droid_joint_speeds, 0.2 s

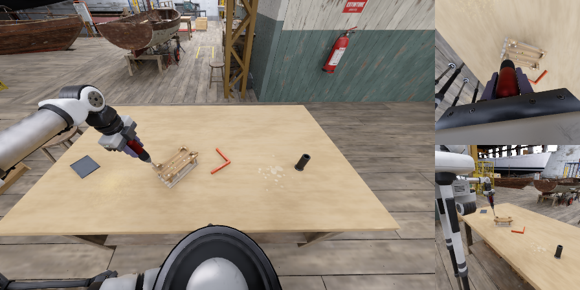R joints -100 110 84 107 63 80 -88, 609 297 285, 16 -12 -98, 98 -14 17, 36. Torso joints 648. Base. Head 0 46. Camera 250 0 681, 69 0 -72, 0 -100 0

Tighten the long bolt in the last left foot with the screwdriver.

[0.49, -0.02, -0.17, 0.16, 0.32, 0.59, -0.73, 1.00, -0.005, 0.000, 0.000, 0.00, 0.00, 0.00]
